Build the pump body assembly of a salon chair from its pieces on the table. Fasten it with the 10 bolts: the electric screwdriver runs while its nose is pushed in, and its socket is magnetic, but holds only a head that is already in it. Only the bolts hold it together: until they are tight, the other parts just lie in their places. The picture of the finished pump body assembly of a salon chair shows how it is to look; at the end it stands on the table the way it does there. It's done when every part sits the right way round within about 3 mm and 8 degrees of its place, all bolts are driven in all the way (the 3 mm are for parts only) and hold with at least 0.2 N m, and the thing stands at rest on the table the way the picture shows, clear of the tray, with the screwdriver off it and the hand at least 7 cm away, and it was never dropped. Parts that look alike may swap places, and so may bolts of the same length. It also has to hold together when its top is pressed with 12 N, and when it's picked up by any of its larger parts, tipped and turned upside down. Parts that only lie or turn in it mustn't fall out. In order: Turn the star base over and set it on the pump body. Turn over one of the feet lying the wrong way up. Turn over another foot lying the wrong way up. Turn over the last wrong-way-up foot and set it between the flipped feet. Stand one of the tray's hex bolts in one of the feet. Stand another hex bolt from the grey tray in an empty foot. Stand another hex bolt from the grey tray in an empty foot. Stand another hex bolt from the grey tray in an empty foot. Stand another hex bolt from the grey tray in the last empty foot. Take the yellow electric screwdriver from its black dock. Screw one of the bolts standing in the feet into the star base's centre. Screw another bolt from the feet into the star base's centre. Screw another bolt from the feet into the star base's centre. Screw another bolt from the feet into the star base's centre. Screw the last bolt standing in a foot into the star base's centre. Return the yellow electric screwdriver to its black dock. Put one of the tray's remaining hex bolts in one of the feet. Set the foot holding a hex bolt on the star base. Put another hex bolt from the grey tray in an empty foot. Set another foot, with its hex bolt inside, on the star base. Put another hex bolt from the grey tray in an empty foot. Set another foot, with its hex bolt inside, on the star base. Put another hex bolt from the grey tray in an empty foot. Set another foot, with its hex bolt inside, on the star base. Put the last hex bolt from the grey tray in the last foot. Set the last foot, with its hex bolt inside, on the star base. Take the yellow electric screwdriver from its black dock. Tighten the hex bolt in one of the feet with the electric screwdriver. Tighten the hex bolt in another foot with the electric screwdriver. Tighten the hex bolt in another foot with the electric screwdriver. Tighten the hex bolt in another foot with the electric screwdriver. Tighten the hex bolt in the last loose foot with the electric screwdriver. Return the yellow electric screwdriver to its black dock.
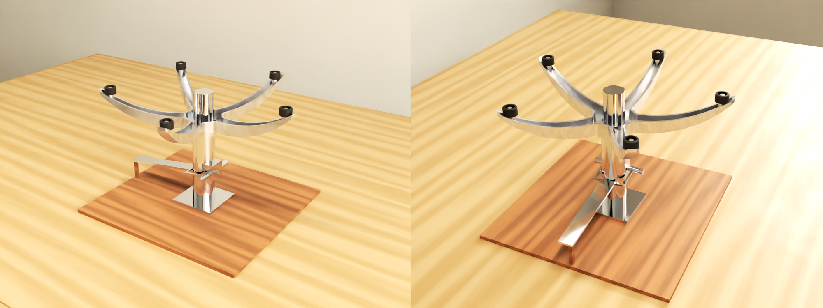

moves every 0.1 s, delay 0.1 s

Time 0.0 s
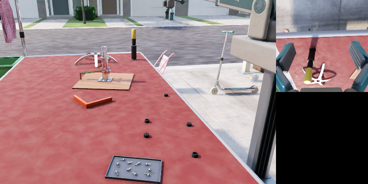C522 R557539708500600501517501401096e565487686

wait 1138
B500497500
B500492500
B500485500
B500478500
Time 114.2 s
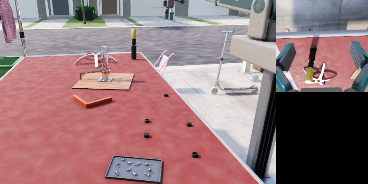C522 R556539710500600501517501401096e565487687

B500472500
B500467501
B500461501
B500456501
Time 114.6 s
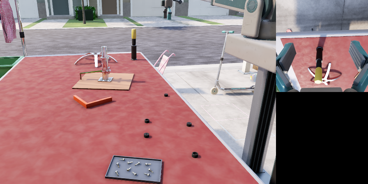C522 R554539722500600501517501401096e563487697

B500451500
B500446500
B500441500
B500437501
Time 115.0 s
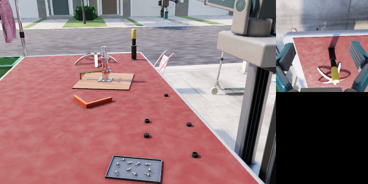C522 R549539745500600501517501401096e558487723

B500434501
B500431501
B500429501
B500427501
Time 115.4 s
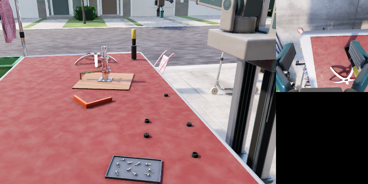C522 R544539769500600501517501401096e554487743

B500425501
B499423500
B499422500
B500423501
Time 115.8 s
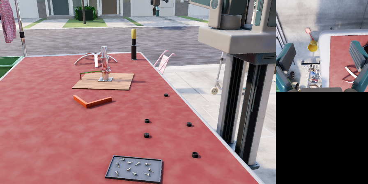C522 R538539800500600501517501402096e547487774

B500424501
B500425501
B500425501
B499427501
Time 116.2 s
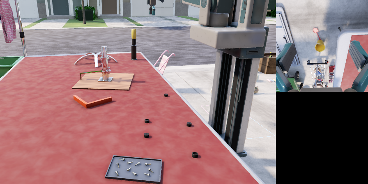C522 R531539831500600501518501402096e541487805

B499430501
B500434500
B499437500
B499441501
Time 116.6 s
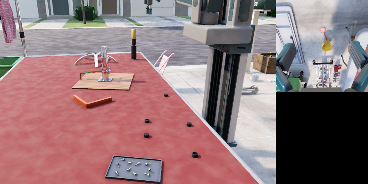C522 R525540862500600501518500402096e534487840

B500445501
B500450501
B499455500
B499460500
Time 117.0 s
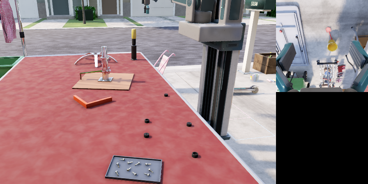C522 R520540881500600500518500402096e530487856

B500465500
B500471501
B499478500
B500484500
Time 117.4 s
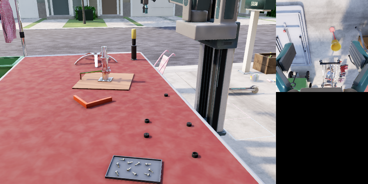C522 R518540896500600500518500402096e527487873

B500490500
hold
hold
hold
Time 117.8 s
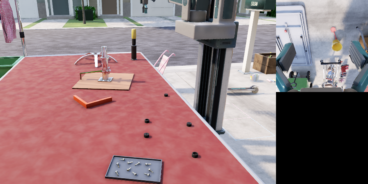C522 R518540898500600500518500402096e527487875

hold
hold
hold
hold
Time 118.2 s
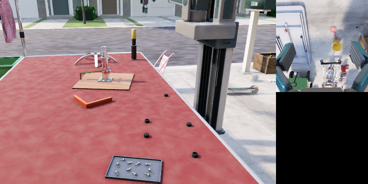C522 R518539898500600501518501402096e527487875

hold
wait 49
R499500498500500500460
R496502490500499499460
R491504479500498499460
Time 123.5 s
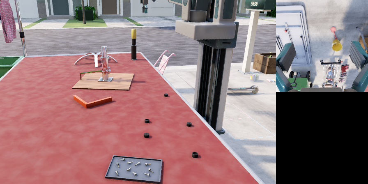C522 R517539898500600501518501402096e527487875

R487506466500497498462
R483508456501496497500
R481509448501494496500
R479510443502493496500
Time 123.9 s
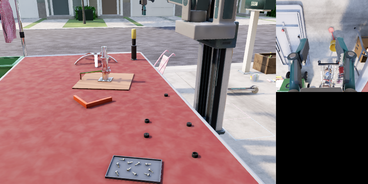C522 R513541887502600501521501402050e521489862

R477510440502493496500
R476510439502493495500
R475510439502493494500
R475511438502492494500
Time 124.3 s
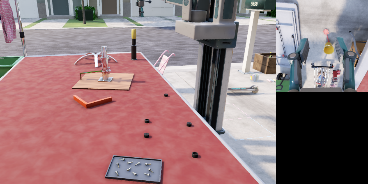C522 R507544870506600504528502404050e516492847

R476512438502492494500
R476513439503492494500
R476513440503491494500
R475513442503491493500
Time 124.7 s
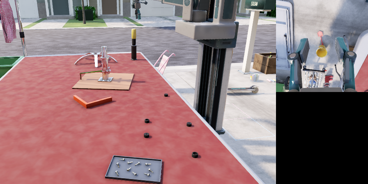C522 R499548848514599508537502407050e505497822

R475512442504490493500
R475510441504490493500
R476510440504490493500
R477511439504490493500
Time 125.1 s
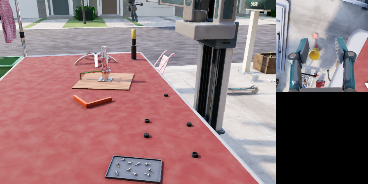C522 R491552830520597514547503412050e496501801

R478511440505489493500
R478511441505489493500
R477510442506488494500
R477511443506488494500
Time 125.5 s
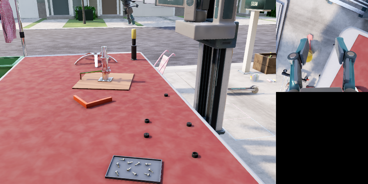C522 R485555813525595521556504418050e490504785

R476512443506488494500
R477512443506487493500
R477511442506487493500
R477511442506487493500
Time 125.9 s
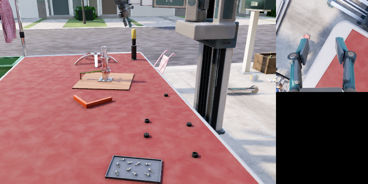C522 R478559794528591531567505426050e483509764

R477511442507487494500
R476510443507486494500
R476510442507486495500
R477510441507486495500
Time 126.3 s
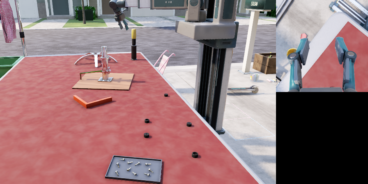C522 R471562776529586542578505437050e477514743

R477511441507486495500
R477511442508485495500
R476511443508485496500
R475509443508485496500
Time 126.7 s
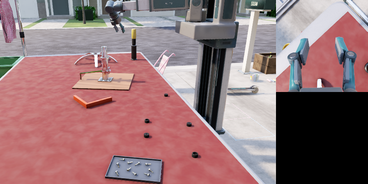C522 R464566757526580554587505451050e473519722

R475509443507485496500
R476510442507486496500
R476511442507486497500
R475510441508486498500
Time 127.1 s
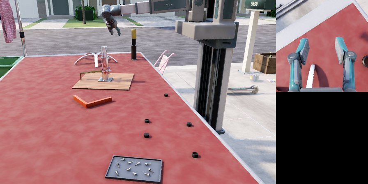C522 R456569739520574564594504466050e469525701

R475510440508486498500
R474509439507486498500
R474509438507486498500
R474510438507486499500
